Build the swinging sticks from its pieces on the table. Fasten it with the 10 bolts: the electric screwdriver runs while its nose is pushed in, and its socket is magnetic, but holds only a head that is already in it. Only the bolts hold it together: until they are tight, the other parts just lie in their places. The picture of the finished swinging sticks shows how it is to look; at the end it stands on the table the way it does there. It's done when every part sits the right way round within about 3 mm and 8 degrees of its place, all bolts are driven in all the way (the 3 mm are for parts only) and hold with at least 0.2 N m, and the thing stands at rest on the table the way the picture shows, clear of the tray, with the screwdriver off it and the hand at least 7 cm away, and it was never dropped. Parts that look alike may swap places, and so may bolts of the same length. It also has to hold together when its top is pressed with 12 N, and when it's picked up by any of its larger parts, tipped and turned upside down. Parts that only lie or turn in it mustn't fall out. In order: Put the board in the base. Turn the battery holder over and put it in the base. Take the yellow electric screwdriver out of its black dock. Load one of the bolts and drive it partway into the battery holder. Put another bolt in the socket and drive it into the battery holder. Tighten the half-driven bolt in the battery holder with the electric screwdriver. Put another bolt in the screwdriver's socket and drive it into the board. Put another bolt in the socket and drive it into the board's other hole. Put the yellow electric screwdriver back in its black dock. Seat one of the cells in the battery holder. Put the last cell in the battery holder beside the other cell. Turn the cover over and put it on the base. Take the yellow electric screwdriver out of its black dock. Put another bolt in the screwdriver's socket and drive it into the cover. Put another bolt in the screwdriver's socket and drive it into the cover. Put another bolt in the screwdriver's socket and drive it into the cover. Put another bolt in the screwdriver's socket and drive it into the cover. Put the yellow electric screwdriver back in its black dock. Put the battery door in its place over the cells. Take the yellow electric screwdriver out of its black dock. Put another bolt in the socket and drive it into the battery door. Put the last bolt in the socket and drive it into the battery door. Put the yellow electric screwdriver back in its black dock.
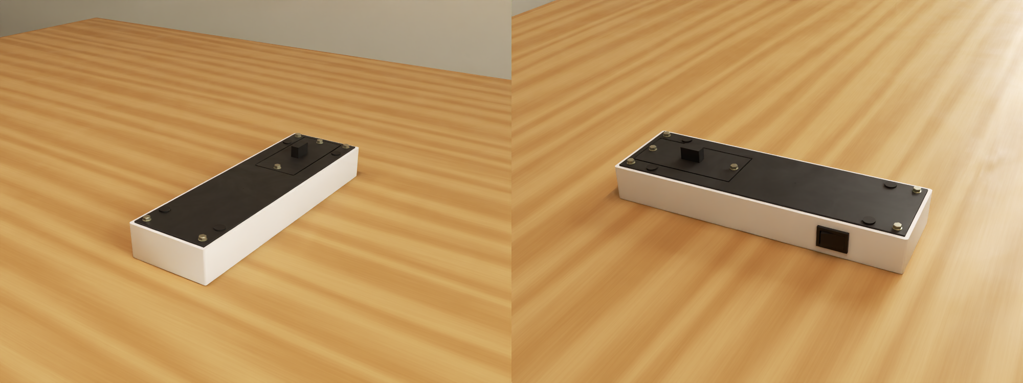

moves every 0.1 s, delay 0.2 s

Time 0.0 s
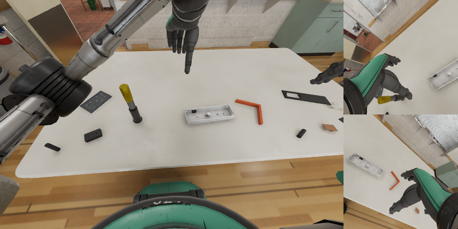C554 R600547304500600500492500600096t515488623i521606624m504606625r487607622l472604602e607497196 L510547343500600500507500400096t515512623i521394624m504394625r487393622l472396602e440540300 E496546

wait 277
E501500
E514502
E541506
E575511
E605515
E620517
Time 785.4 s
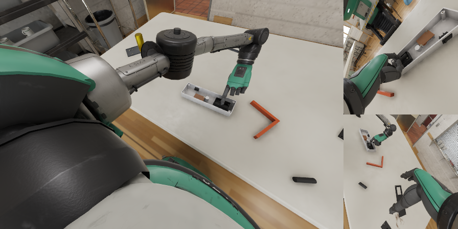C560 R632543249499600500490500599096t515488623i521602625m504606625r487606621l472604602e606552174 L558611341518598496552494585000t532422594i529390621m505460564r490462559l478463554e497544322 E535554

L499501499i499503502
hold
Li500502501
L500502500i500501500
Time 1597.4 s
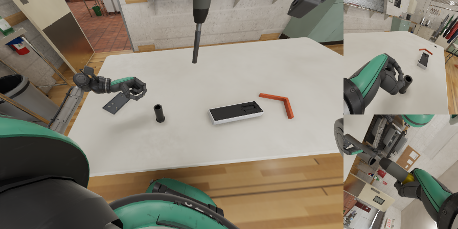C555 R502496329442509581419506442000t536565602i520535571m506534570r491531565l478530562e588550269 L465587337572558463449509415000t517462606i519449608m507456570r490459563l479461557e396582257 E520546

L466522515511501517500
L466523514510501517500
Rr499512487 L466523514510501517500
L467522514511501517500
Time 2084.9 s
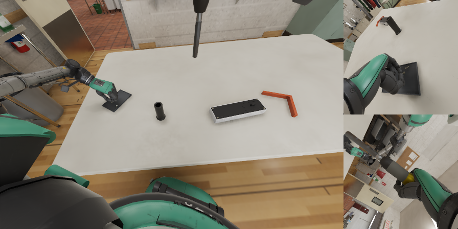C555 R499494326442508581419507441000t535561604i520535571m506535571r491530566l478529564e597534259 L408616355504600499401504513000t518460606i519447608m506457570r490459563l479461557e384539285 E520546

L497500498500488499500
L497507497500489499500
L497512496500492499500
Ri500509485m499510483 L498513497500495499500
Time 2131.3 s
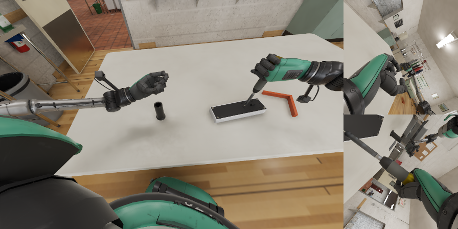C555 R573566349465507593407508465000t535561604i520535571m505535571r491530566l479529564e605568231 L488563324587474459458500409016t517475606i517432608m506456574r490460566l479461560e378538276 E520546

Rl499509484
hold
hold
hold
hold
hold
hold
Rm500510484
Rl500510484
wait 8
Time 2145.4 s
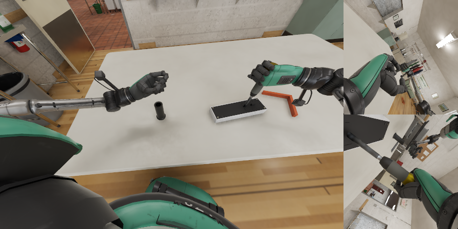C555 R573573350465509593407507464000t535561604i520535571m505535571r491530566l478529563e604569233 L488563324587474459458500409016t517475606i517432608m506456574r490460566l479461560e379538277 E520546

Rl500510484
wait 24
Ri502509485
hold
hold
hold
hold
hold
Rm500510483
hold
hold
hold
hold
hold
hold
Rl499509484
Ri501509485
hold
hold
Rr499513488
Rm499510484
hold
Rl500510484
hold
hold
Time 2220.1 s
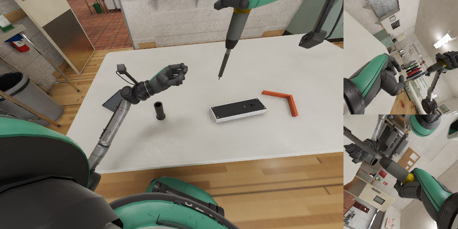C555 R522513332443507582418507443000t535562604i520536571m505535570r491530565l478530563e604551248 L507559330587473458458505409003t518466607i518440608m506456574r491459566l479461559e419599255 E520546

R544524512499510500500 L504495530500499500500t500504500i500497500
R543525512499510500500 L493500514t500504500i500496500
R542526512499510499500 L482504498
R542526512500511499500 L472508481
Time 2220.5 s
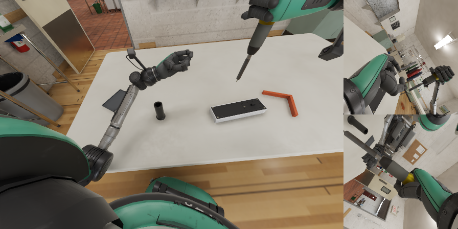C555 R547523340457507590410507456000t535562604i520536571m505535570r491530565l479530563e613556241 L517558348586473457457505410011t517472607i517435608m506457574r491459566l479461559e431599274 E520546

R542525511500511499500 L467509470
R543526511499510500500 L466510464
R543525511499510500500 L468509463
R543527511499510500500 L472509466
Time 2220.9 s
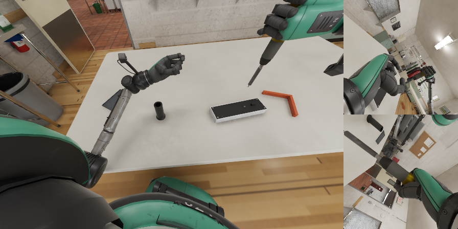C555 R559532343469507595405507469000t536562604i520536571m505535570r491530565l479530563e610558231 L502559340587474459459505409015t518474607i518432608m506456574r491459566l479461559e420598262 E520546

R542526511500511500500 L478507471
R542527511500510500500 L484505480e491497478
R541527512499510500500 L490503488
R539526512499510500500 L495501495
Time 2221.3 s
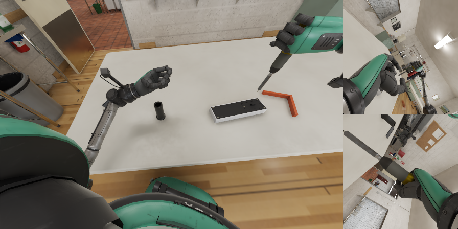C555 R577542347483507598402507482000t536562604i520536571m505535570r491530565l479530563e611561227 L491562327588474459459505409015t518474607i518432608m506456574r491459566l479461559e414598246 E520546

R534526511499509500500
R527527508499507499500
R518526504499505499500
R509523501r499513489
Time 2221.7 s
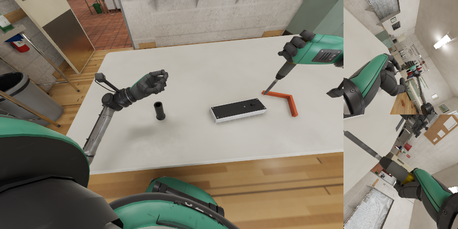C555 R594554352495506600400506495000t536562604i520536571m505535570r491530565l479530563e610564226 L488563324587473459459505409015t518474607i518432608m506456574r491459566l479461559e412597243 E520546

R503519500
R501513500
R500507500
R499502500499500501500i501509485
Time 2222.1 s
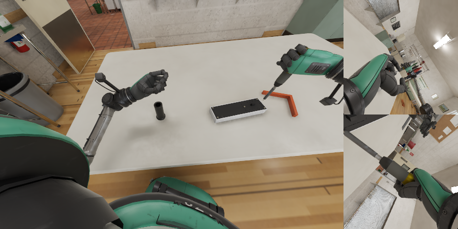C555 R604566356500507600400507500000t536562604i520536571m505535570r491531565l479530563e612569228 L493565327587473458458505409015t518474607i518432608m506456574r491459566l479461559e417600247 E520546

hold
hold
Rr498513488
hold
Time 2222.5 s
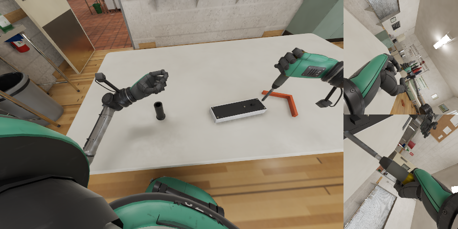C555 R604568356500507600400506500000t535562604i520536571m505535570r491531566l479530563e612570228 L493565327587473458458505409015t518474607i518432608m506456574r491459566l479461559e417600247 E520546

hold
Rt499504498
Rt499504497
Rt498505497
Rt498505496
Rt498506496
Rt499503498
hold
Rt499502499
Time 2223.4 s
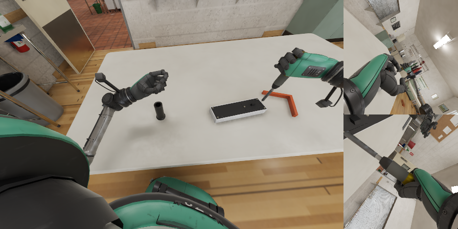C555 R599566354500507600400506499000t535563603i520536571m505535570r491531565l479530563e607568226 L488563324587473459459505409015t518474607i518432608m506456574r491459566l479461559e412598243 E520546

hold
hold
Rl499509486
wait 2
Rt499503499
Rt499504499
Rt499504498
Rt498505497
Rt498506497l500509485
Rt498506496
Rt499504498
Rt499503498i502508485
hold
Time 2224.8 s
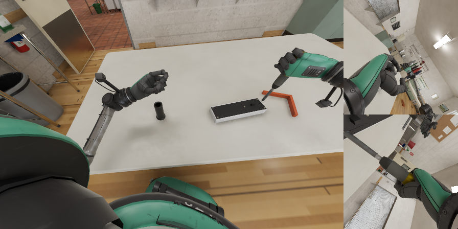C555 R599566354500507600400506499000t535562603i520536571m505535570r491531565l478530563e607568226 L488563324587473459459505409015t518474607i518432608m506456574r491459566l479461559e412598243 E520546

hold
hold
hold
hold
Rt499503499
hold
hold
Rt499503498
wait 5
Rm500510485
Ri501508485
hold
hold
hold
hold
Rt498504498r499512487
hold
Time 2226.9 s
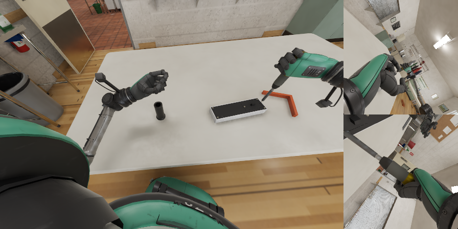C555 R599566354500507600400506499000t536562603i520536571m506535571r491531565l478530563e607568226 L488563324587473459459505409015t518474607i518432608m506456574r491459566l479461559e412598243 E520546

hold
Rt499503498l500510485
Rr499513488
hold
hold
hold
hold
hold
hold
Rr498513488
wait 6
Rl500509484
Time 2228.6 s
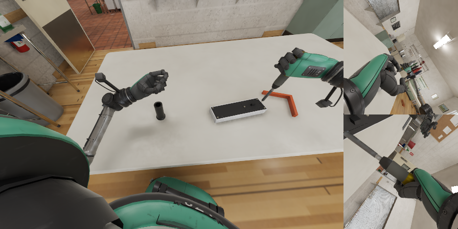C555 R599566354500507600400506499000t535562603i520536571m506535570r491531565l479530563e607568226 L488563324587473459459505409015t518474607i518432608m506456574r491459566l479461559e412598243 E520546

hold
Rm499510484
hold
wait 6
Rl499509485
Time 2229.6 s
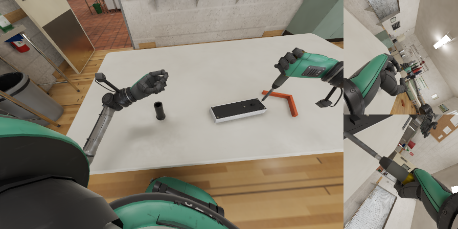C555 R599566354500507600400506499000t535562603i520536571m505535570r491531565l479530563e607568226 L488563324587473459459505409015t518474607i518432608m506456574r491459566l479461559e412598243 E520546

Rm500510484
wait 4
R500501499
R500503499
R499504499l500510485
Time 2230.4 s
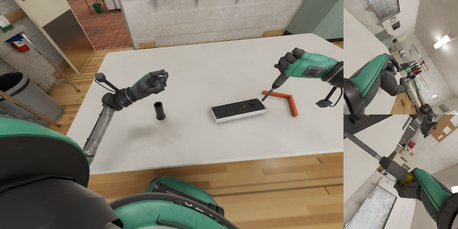C555 R599566354500507600400506499000t535562603i520536571m505535570r491530565l478530563e607568226 L488563324587473459459505409015t518474607i518432608m506456574r491459566l479461559e412598243 E520546

R499503499
R499503499
hold
R500502500
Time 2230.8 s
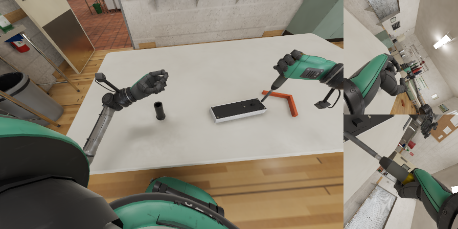C555 R604570356500507600400506500000t535562603i520536571m505535570r491531565l478530563e611571228 L493565327587473458458505409015t518474607i518432608m506456574r491459566l479461559e417600247 E520546

R500501500
R499501500r498513489
hold
R499500499
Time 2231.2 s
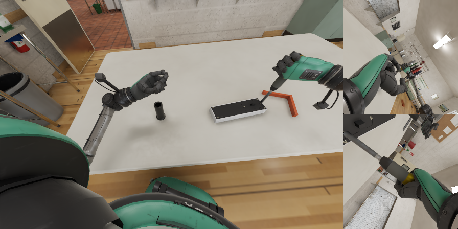C555 R599568354500507600400506499000t535562603i520536571m505535570r491531565l479530563e607569225 L488563324587473459459505409015t518474607i518432608m506456574r491459566l479461559e412598243 E520546

hold
R501500499
hold
R500501500
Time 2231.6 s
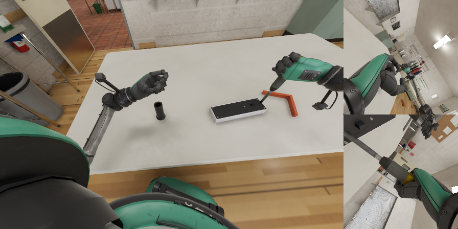C555 R599569353500507600400506499000t535562603i520536571m505535570r491531565l479530563e607569225 L488563324587473459459505409015t518474607i518432608m506456574r491459566l479461559e412598243 E520546

Rr499513488
R499501500
hold
R500501499
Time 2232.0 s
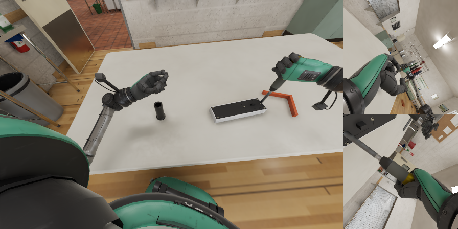C555 R599570353500507600400506499000t535562603i520536571m505535570r491531565l479530563e606569225 L488563324587473459459505409015t518474607i518432608m506456574r491459566l479461559e412598243 E520546

R500501499
hold
R499501500
Rm500510485
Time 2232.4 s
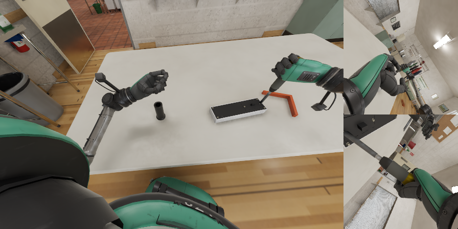C555 R599570353500507600400506499000t535562603i520536571m505535570r491531565l479530563e606569225 L488563324587473459459505409015t518474607i518432608m506456574r491459566l479461559e412598243 E520546

R500499500
hold
hold
R500499499
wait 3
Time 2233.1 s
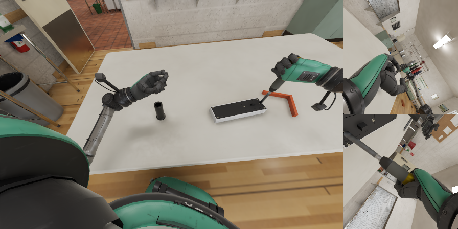C555 R599570353500507600400506499000t535562603i520536571m506535570r491531565l479530563e606569225 L488563324587473459459505409015t518474607i518432608m506456574r491459566l479461559e412598243 E520546

hold
R500500500
R500502500
R500503501r498513488
Ri502508484
R500504501
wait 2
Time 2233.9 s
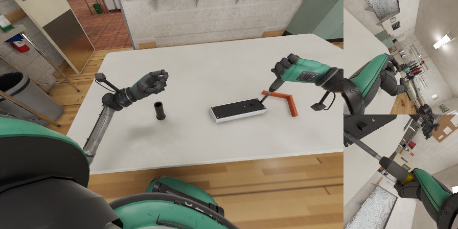C555 R599570354500508600400506499000t535562603i520536571m506535570r491531565l479530563e606569226 L488563324587473459459505409015t518474607i518432608m506456574r491459566l479461559e413598243 E520546

R500503501
R500504501
R500504501
hold
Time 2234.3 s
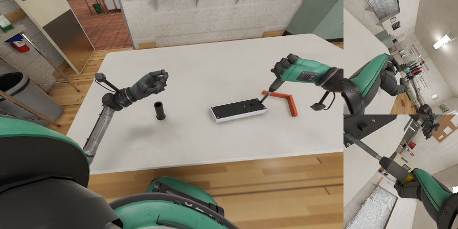C555 R599571354500508600400506499000t535562603i520535571m506535570r491531565l479530563e606569226 L488563324587473459459505409015t518474607i518432608m506456574r491459566l479461559e413598243 E520546

R500504500
hold
hold
R501504500
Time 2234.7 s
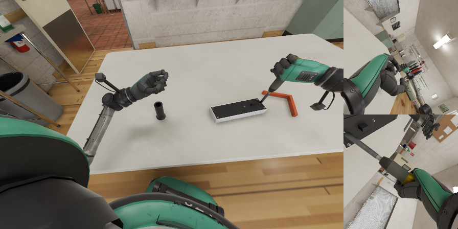C555 R599571354500508600400507499000t535562603i520535571m506535570r491531565l479530563e606569227 L488563324587473459459505409015t518474607i518432608m506456574r491459566l479461559e413598243 E520546

hold
Ri501508485l499509486
hold
R500504500m500510484
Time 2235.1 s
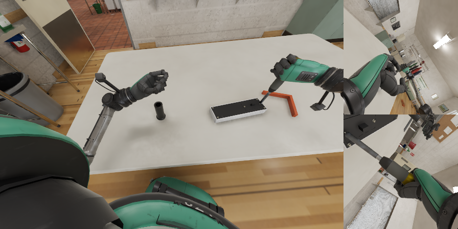C555 R599571354500508600400506499000t535562603i520535571m506535570r491531565l479530563e606569227 L488563324587473459459505409015t518474607i518432608m506456574r491459566l479461559e413598243 E520546

hold
hold
Rt499504498
hold
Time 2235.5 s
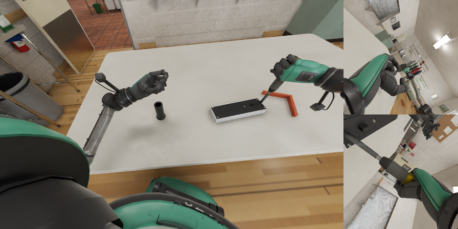C555 R599571354500508600400506499000t535562603i520535571m506535570r491531565l478530563e606569227 L488563324587473459459505409015t518474607i518432608m506456574r491459566l479461559e413598243 E520546

Rt498505498l500509485
hold
Rt498506497e502498498
R500505500
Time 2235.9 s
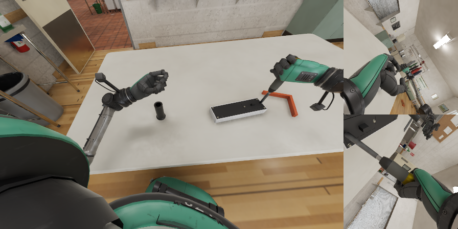C555 R599571354500508600400506499000t535563603i520536571m506535570r491531565l478530563e606569227 L488563324587473459459505409015t518474607i518432608m506456574r491459566l479461559e413598243 E520546

R500507501t498507496
R499509502t499504497
R499509502r499513488
R499510502t499505497
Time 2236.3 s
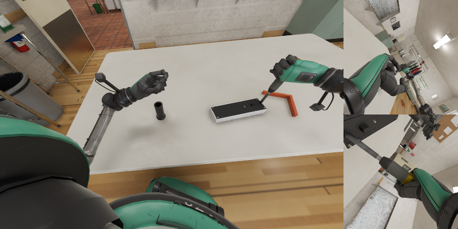C555 R599572354500508600400507499000t535563603i520536571m506535570r491531565l478530563e607568226 L488563324587473459459505409015t518474607i518432608m506456574r491459566l479461559e413598243 E520546

R499511502t498505497
R499512502t498506497
hold
R499513501t498506496m499510485
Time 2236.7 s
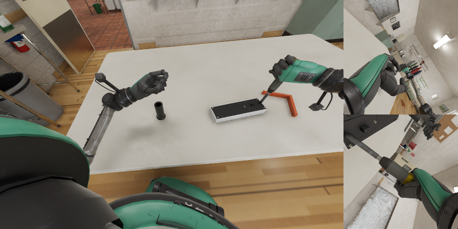C555 R599572355500509600400507499000t535563603i520536571m506535570r491531565l478530563e607568227 L488563324587473459459505409015t518474607i518432608m506456574r491459566l479461559e413598244 E520546

Rt498507496
hold
Rt498507496
R499512501l501509485
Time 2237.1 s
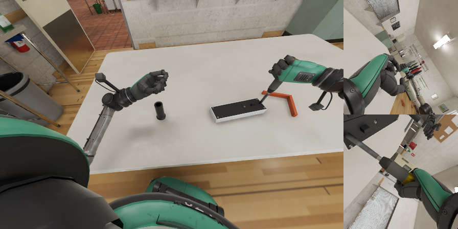C555 R599572355500510600400507499000t535563603i519536571m505535570r491531565l478530563e607568228 L488563324587473459459505409015t518474607i518432608m506456574r491459566l479461559e413598244 E520546

Rt498508495
Ri502508485
R499512501m500510485l500509485
Rt498508494
